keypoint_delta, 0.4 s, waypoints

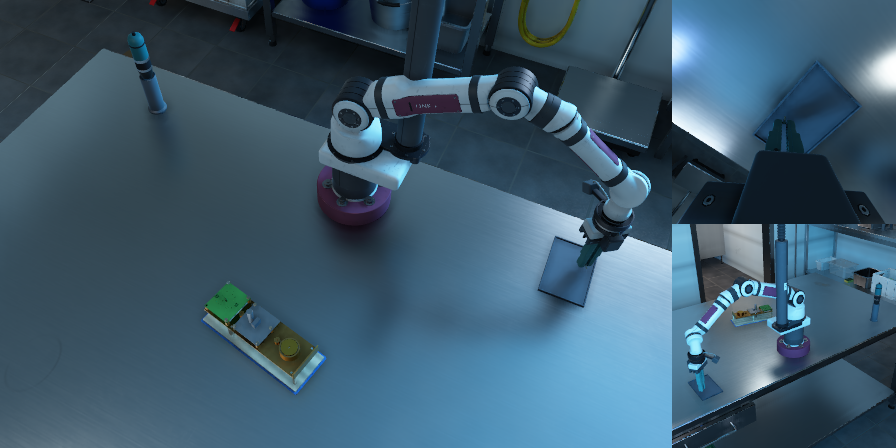R 524 1101 682, 1 100 1, -98 1 -17, 6. Camera 1128, 0 82 58, 100 0 0

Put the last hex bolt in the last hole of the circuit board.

R464472433500498516512499524
